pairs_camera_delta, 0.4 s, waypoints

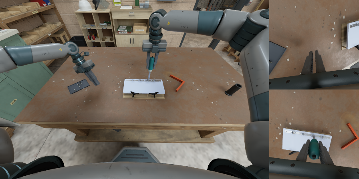R 109 -156 619, 0 64 77, 100 0 -1, 32. L -281 -46 678, 35 73 59, 93 -17 -33, 9. Base. Camera 557, 0 -64 -77

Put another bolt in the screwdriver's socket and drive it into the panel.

R: position x=+0 y=+0 z=+0 rotation rx=+0.0 ry=+0.1 rz=+0.0 grip=-32 | L: position x=-109 y=+6 z=+10 rotation rx=-10.5 ry=-25.8 rz=-9.2 grip=+1 | base forward=+0 left=+0 turn_left=+0.0
